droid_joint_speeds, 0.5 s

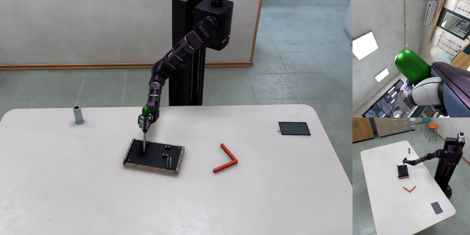R joints -41 20 58 77 49 43 82, 87 -664 219, 85 -41 32, -51 -80 33, 0, tips 29 54 86, 17 31 57, 5 30 57, -8 26 54, -18 26 51. Torso joints 688. Base. Camera 819 -1646 1328, -39 64 -66, 85 53 1

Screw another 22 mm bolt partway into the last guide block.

[0.00, -0.01, 0.00, 0.01, 0.00, 0.00, 0.00, 1.00, 0.000, 0.000, 0.000, 0.000, 0.000, 0.000, 0.000, 0.000, 0.000, 0.000, 0.000, 0.000, 0.000, 0.000, 0.000, 0.000, 0.000, 0.000, 0.000]
